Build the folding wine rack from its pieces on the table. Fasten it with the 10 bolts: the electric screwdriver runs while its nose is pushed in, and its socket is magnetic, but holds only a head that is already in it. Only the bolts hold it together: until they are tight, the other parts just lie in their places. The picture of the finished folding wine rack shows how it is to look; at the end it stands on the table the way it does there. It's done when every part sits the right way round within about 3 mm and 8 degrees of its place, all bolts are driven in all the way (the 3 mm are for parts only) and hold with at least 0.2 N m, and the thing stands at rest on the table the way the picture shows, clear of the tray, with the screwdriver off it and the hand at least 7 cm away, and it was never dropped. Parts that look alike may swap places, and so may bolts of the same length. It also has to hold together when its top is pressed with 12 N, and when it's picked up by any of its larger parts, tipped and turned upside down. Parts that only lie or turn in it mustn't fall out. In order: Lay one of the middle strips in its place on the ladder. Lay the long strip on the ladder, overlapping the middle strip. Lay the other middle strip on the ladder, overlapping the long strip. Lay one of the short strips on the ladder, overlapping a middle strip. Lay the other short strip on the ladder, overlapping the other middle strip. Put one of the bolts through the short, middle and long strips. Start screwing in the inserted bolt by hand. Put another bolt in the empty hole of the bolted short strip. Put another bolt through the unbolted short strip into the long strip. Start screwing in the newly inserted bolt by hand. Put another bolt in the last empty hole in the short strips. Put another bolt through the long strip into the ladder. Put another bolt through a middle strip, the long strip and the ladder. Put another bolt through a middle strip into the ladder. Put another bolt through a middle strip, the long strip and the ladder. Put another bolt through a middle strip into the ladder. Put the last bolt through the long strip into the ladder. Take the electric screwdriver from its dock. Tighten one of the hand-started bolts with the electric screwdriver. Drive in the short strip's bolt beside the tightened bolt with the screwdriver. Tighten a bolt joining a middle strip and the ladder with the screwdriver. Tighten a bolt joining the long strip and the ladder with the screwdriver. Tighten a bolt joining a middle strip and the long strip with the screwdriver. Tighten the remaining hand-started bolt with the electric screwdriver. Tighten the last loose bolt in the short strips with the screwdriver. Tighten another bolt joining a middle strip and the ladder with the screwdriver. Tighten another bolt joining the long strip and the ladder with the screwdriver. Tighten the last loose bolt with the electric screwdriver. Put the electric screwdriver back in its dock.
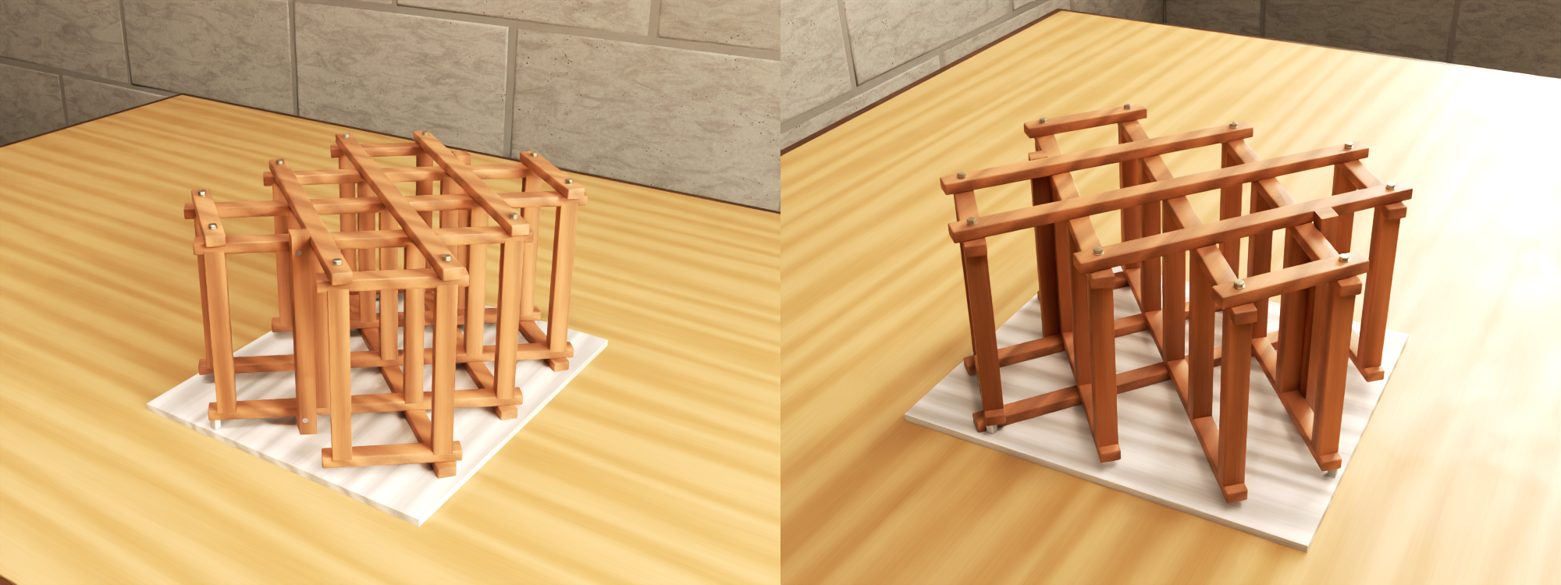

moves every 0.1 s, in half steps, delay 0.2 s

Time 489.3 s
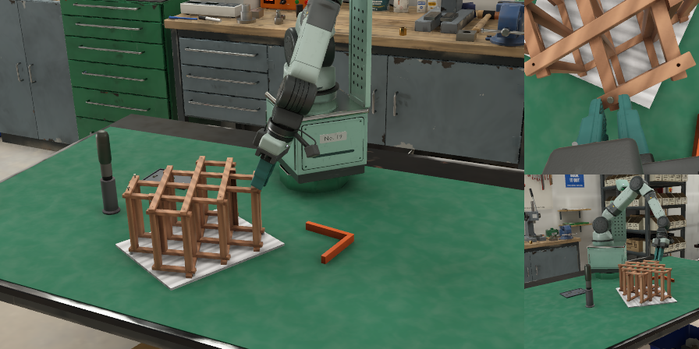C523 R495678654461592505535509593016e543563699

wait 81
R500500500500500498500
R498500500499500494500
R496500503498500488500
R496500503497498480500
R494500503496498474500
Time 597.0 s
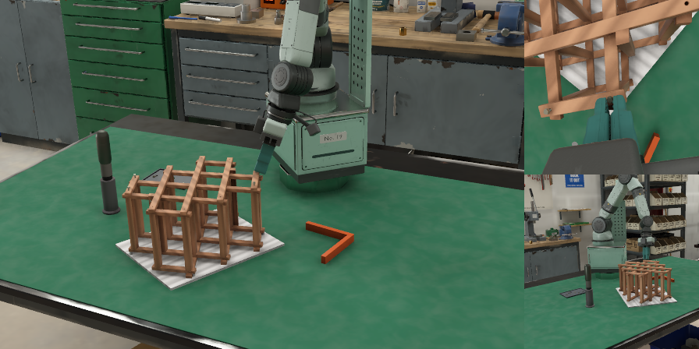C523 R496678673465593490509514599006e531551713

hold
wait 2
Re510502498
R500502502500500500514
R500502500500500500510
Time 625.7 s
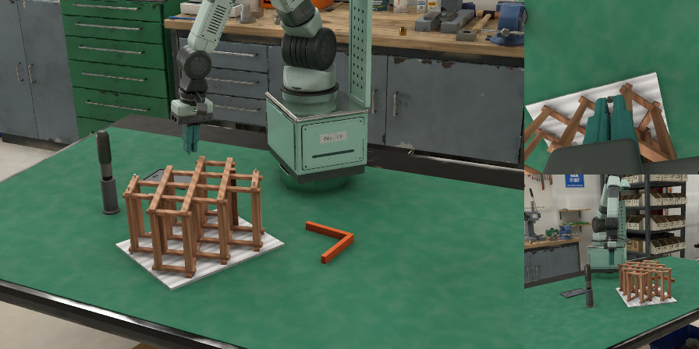C523 R452677709487599503584510553006e499550725

R527472467519470517500
R527474467517470517500e571500478
R521480470517474515500
R518488477513478514500
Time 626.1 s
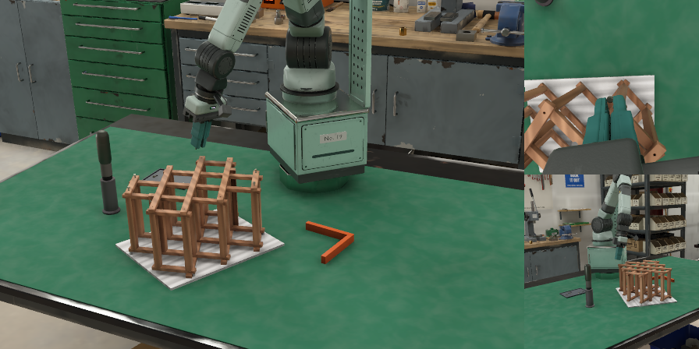C523 R458670701472595512567511573006e520549716

R510504486508484509500
R505516495
R500514500
R500506500500500500500
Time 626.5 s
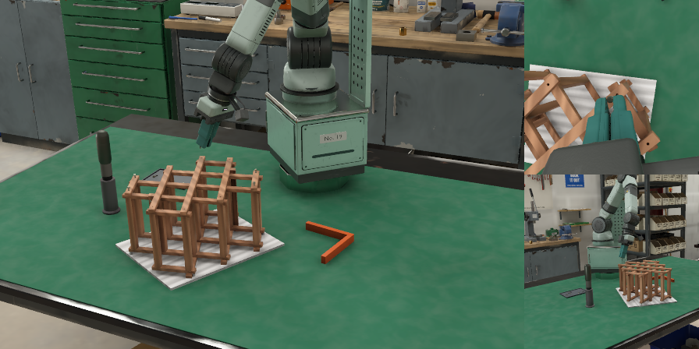C523 R461670698464592514558510581006e526551712

hold
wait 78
R500502500
R502510502498502498500
R502518502
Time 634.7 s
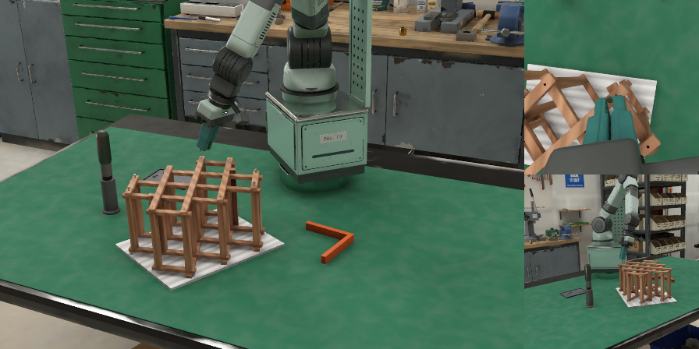C523 R461671698464592514558510581006e526552711

R500520502498500498500
R500516500
R500510500
hold
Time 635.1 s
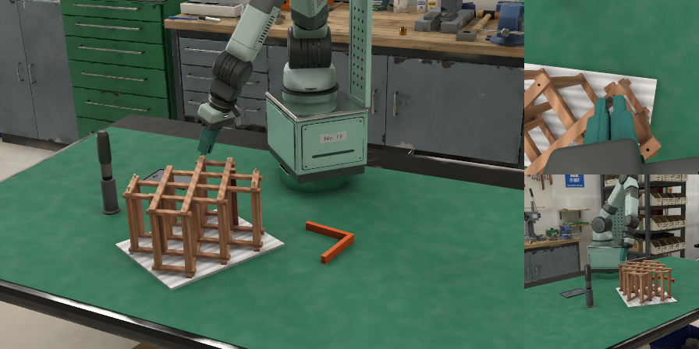C523 R461674698465593513559511580006e524553710

hold
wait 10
R500500500500502500500
R500500500502504500500
R500500498504508497500
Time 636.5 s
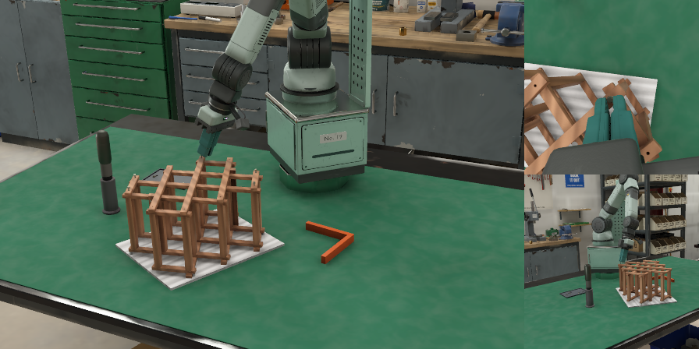C523 R461675698465593513559511580006e524554709

hold
hold
hold
hold
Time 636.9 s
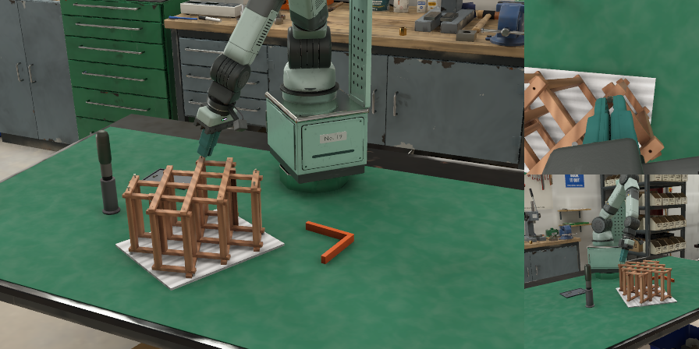C523 R461675698467593516562509578006e524554708

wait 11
R500504500
R500506500
R500508500
R500510500
R500512500
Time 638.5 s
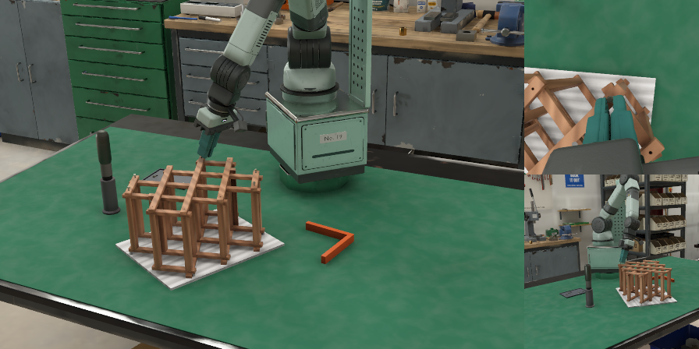C523 R461676698466593516562509578006e524555708

R500508500
hold
hold
hold
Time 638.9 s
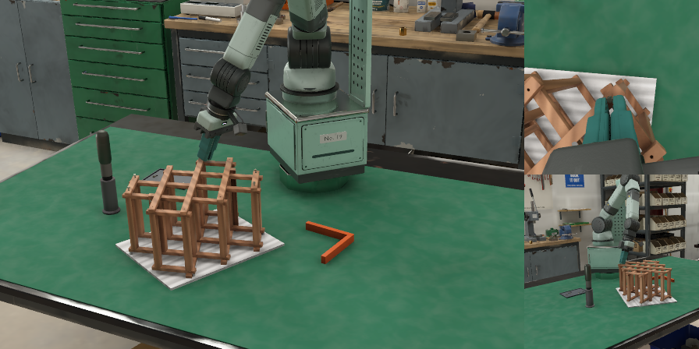C523 R461678698466593516562509578006e523556707

hold
Re513506492
hold
hold
R500500500
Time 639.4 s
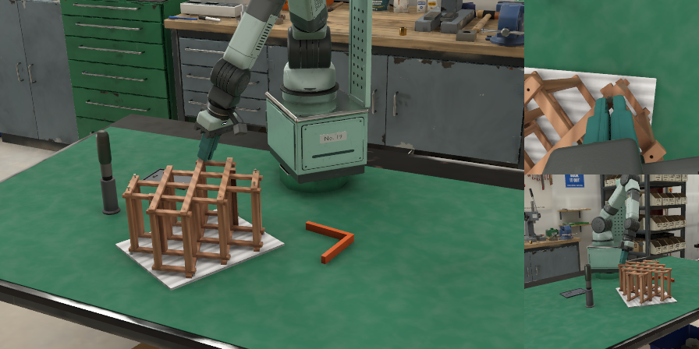C523 R461678698467593516562509578006e525557705

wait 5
R500500500500502500514
R500500500500502500510
R500500500500500500500
hold
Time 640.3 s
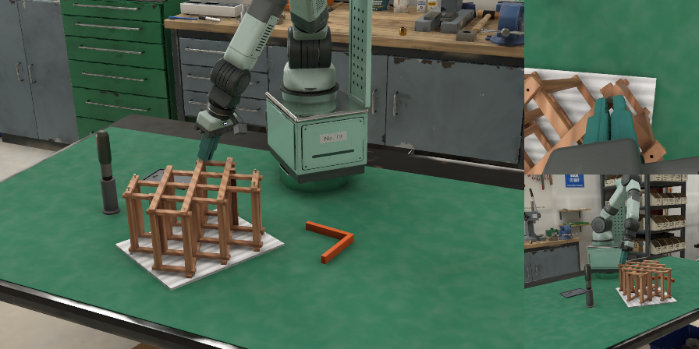C523 R461678698467593517563509578012e525557705

hold
hold
hold
hold
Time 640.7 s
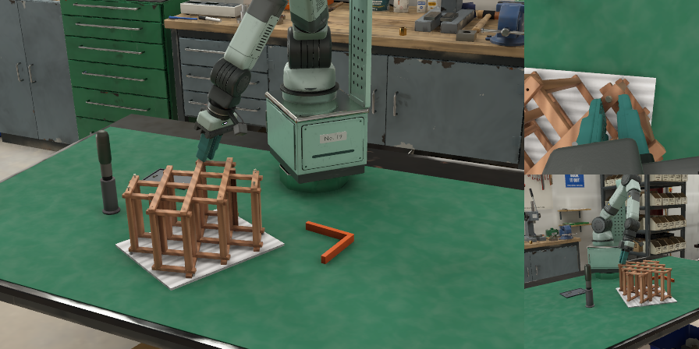C523 R461678698467593516562509578016e525557705

hold
hold
hold
hold
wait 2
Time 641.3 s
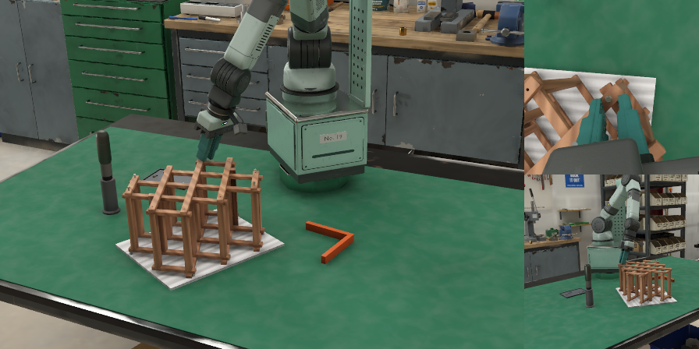C523 R461678698467593516562509578016e525557706

hold
hold
hold
hold
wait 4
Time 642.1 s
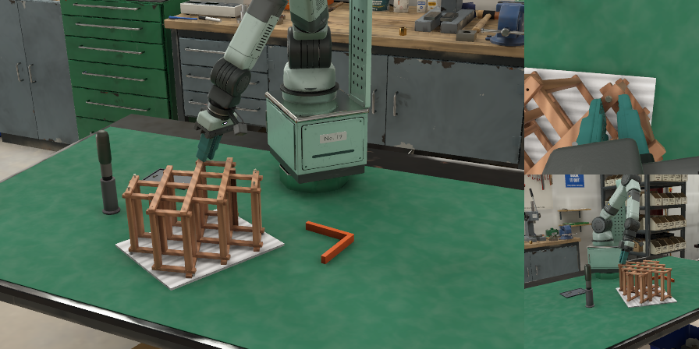C523 R461678698467593516562509578016e525557706

hold
hold
hold
hold
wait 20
